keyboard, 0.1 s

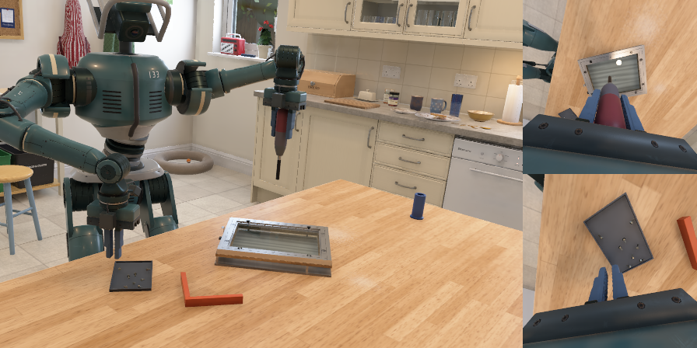R -313 538 1106, -1 100 0, 99 1 -12, 10. L 77 278 1389, 0 100 0, 86 0 -51, 35. Base. Camera 614, 2 28 96, 100 -7 0

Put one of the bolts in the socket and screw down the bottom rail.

R> d5 f1 q4 L> x34
